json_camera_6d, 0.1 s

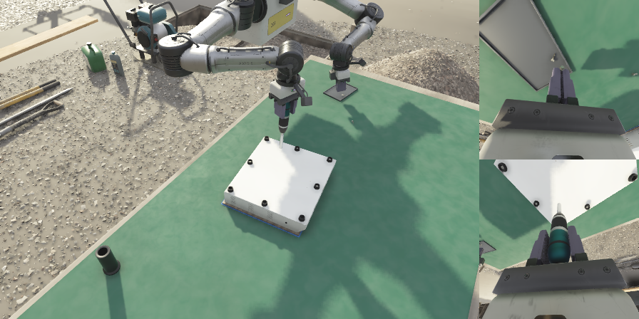R 139 -152 1015, 1 72 70, -82 41 -41, 31. L 461 -326 1500, 20 73 66, 5 66 -75, 2. Base. Camera 878, -1 -71 -70
{"right": {"position": [0.139, -0.152, 1.015], "rotation": [0.578, 0.565, -0.588, -0.816, 0.411, -0.407], "gripper": 0.031}, "left": {"position": [0.461, -0.326, 1.500], "rotation": [0.978, -0.181, -0.100, 0.046, 0.661, -0.749], "gripper": 0.002}, "base": [0.000, 0.000, 0.000]}

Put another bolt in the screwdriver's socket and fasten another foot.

{"right": {"position": [0.164, -0.159, 1.017], "rotation": [0.698, 0.495, -0.518, -0.716, 0.494, -0.492], "gripper": 0.000}, "left": {"position": [0.457, -0.316, 1.484], "rotation": [0.959, -0.192, -0.209, -0.039, 0.641, -0.767], "gripper": 0.000}, "base": [0.000, 0.000, 0.000]}
